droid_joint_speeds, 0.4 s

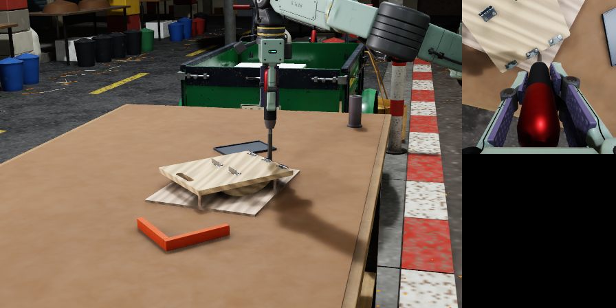R joints -62 105 78 102 73 98 -61, 704 75 183, 2 0 -100, 31 -95 0, 29. Torso joints 608. Base. Camera 386 1511 483, 27 -92 -28, -96 -27 -2

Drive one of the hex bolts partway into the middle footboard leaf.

[0.00, 0.00, 0.00, -0.01, 0.00, 0.00, 0.01, 0.88, 0.000, 0.000, 0.000, 0.000]
